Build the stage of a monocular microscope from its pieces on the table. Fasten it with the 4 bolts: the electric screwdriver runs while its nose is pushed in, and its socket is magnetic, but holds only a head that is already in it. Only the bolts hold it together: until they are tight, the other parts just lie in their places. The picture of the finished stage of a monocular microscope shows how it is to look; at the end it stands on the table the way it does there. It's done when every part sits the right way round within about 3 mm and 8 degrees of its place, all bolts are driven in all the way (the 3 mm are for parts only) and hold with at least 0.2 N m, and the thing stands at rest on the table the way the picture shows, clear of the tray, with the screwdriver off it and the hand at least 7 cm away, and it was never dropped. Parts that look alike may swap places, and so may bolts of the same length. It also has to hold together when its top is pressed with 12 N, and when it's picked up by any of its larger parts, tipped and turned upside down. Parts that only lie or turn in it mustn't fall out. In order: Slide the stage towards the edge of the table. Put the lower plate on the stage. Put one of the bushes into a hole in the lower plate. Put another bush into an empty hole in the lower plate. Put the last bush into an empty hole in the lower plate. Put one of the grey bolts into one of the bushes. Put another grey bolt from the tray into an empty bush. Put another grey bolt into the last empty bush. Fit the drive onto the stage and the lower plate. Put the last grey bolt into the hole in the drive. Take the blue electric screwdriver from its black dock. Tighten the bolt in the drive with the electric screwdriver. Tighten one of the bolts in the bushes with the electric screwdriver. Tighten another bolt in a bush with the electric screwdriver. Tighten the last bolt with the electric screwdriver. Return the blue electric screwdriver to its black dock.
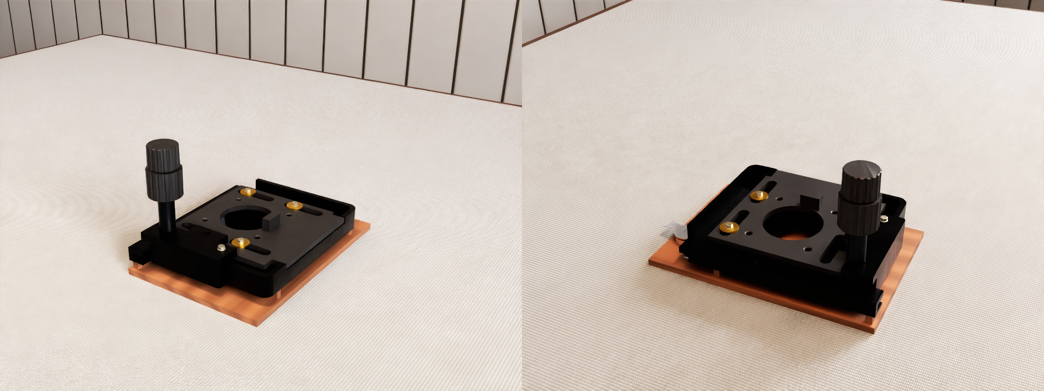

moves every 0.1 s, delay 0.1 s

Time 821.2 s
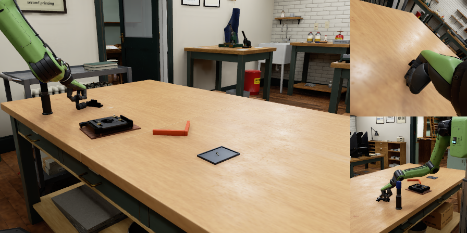C517 R381598607500600501554499584000t521544580i517546624m507544574r490540566e388539514

R514500494500506500500i499505502
R513500495500506500500
R514500496500507500500
R514501496500507500500
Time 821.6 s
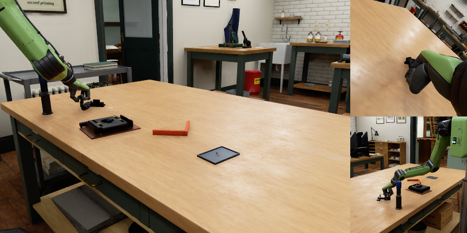C517 R387598605500600501561499579000t521544580i517549625m507544574r490540566e391537513

R514501497500508500500i499503501
R514500498499508500500i499503501
R514499500500508500500
R514499500500509500500
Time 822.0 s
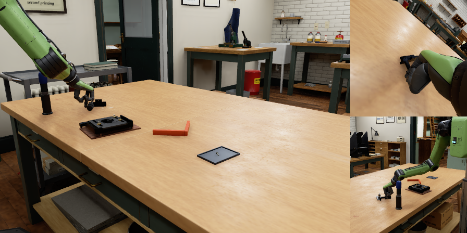C517 R393598603500600501571499570000t521544580i517549625m507544574r490540566e393536514

R511499501500507500500
R505499501
Ri499501500
hold
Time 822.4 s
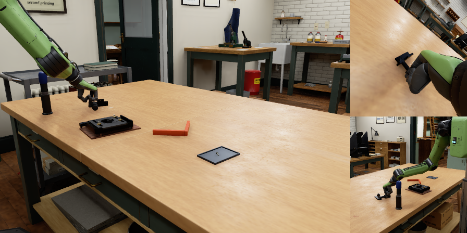C517 R396598604501600501575499566000t521544580i517549625m507544574r490540566e393535515

hold
hold
Ri500499500
hold
hold
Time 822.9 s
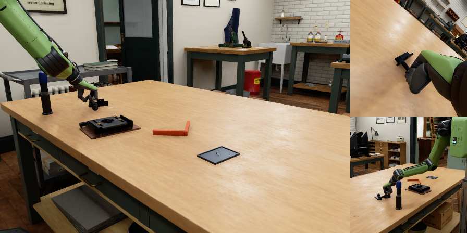C517 R396598604501600501575499566000t521544580i517549625m507544574r490540566e393535515

hold
R499499500
R497500500
R496496499
R496490499500501499500
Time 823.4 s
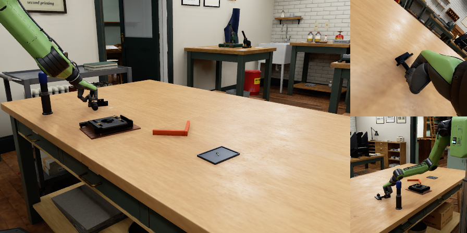C517 R395598603500600501575499566000t521544580i517548625m507544574r490540566e393535515

R497483500500502499500
R498479500500504498500
R500480500501505498500
R500483500501504499500
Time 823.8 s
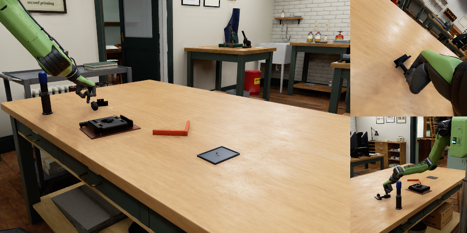C517 R394590603502600501578497563000t521544580i517548625m507544574r490540566e395534516

R500488500500503499500
R500491500
R500495500
R500498500500500500500
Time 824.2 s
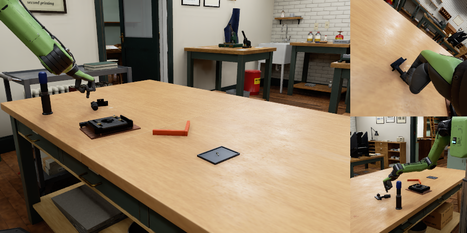C517 R395586603504600502580496560000t521544580i517548625m507544574r490540566e396533517

hold
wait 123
Rt500500502i500503501m500500501
Rt499499515i499517504m499501512
Rt497483537i500532504m498509532
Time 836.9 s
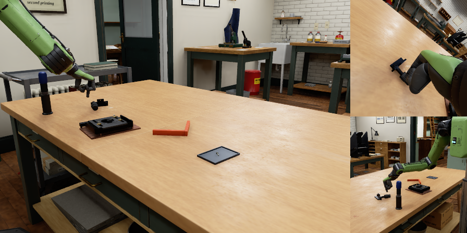C517 R395586603504600502580496560000t521544584i517553626m506543577r490540566e396533517

Rt495455541i504545500m499538546
Rt496449527i506538498m500559538
Rt497462508m502545520
Rt499481498i504516496m501526502
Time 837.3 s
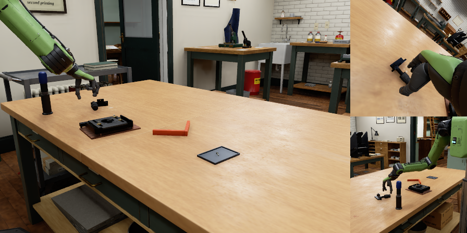C517 R395586603504600502580496560085t516495625i522596627m506595626r490540566e396533517

Rm501511499
Rt500496499
hold
hold
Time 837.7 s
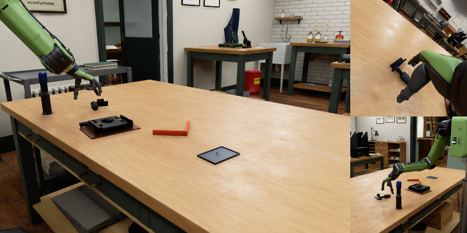C517 R395586603504600502580496560096t515488623i523603625m507606625r490540566e396533517

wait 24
R501500499 B503500495
R505501495500502499500 B511500482
R513502488500505498500 B522499463
R521504482501507497500 B532498446
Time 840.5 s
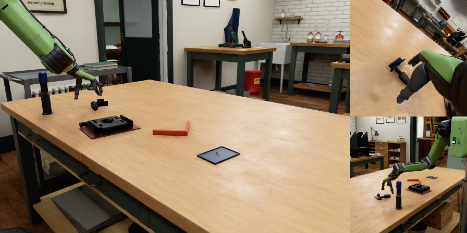C517 R399585602505600502583495556096t515488623i523603625m507606625r490540566e398531515

R523506478501507497500 B538498435
R518505479501506498500 B541497432
R511502485501504498500 B540497432
B536498439
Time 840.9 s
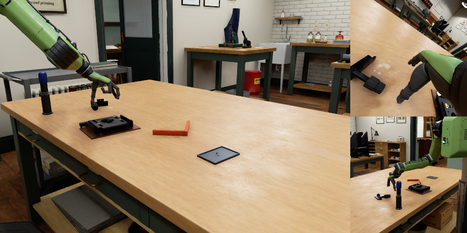C517 R425587588509600501595491530096t515488623i523603625m507606625r490540566e406526507

R498499504500499500500 B529498452
R492497515499497502500 B520499467
R488496523499494502500 B509499485
R487495525500493503500 B501499489
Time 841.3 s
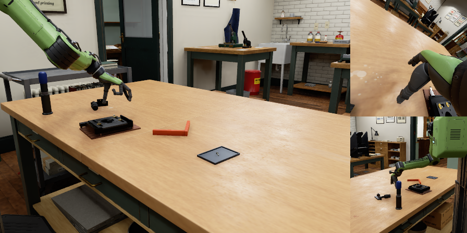C517 R434587587508600500598492521096t515488623i523603625m507606625r490540566e404529509

R491497515 B499499478
R501499496500501500500 B500499459
R510502481500504498500i500503499 B500499445
R512504475501506497500 B500499436
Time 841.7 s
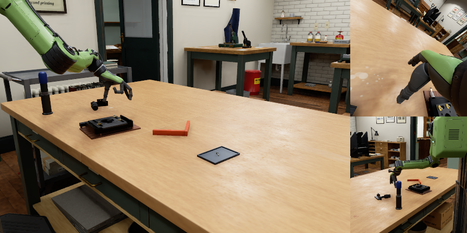C517 R439586579507600499599493515096t515488623i523603625m507606625r490540566e404529499

R508503477501505498500 B500499433
R503501485500503498500 B500499436
R500500498 B500499446
R498499511500498501500 B500499459
